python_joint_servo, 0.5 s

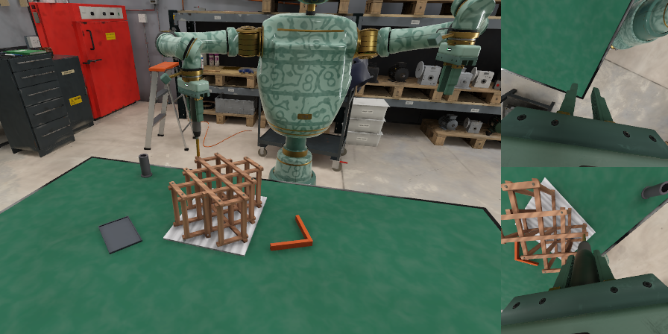R joints 85 81 -80 114 -126 112 -138, 377 -410 324, -2 2 -100, -72 -69 0, 34. L joints 111 58 -91 96 147 -129 -7, 464 336 446, 0 0 -100, -100 5 0, 26. Torso joints 410. Base. Camera 1309 -237 628, -88 1 -47, 0 100 2
right.servo_j([1.491, 1.411, -1.400, 1.983, -2.198, 1.962, -2.403])
right.gripper.move(0.034)
left.servo_j([1.936, 1.005, -1.580, 1.667, 2.559, -2.246, -0.127])
left.gripper.move(0.026)
torso.move(0.410)
base.move(0.000, 0.000, 0.000)

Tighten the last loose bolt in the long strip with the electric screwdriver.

right.servo_j([1.482, 1.411, -1.404, 1.983, -2.198, 1.948, -2.396])
right.gripper.move(0.024)
left.servo_j([1.937, 1.003, -1.581, 1.666, 2.559, -2.246, -0.126])
